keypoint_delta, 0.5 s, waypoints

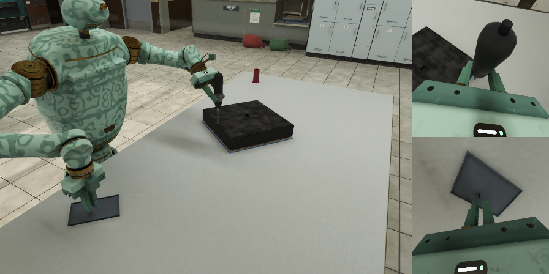R -345 603 637, 0 100 0, 49 0 87, 11. L 48 427 1055, 56 65 -51, -67 0 -74, 35. Base. Camera 1407, 0 50 87, 100 0 0

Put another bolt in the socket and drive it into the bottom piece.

R501527499499500501498500501 L538517492506500506494500493
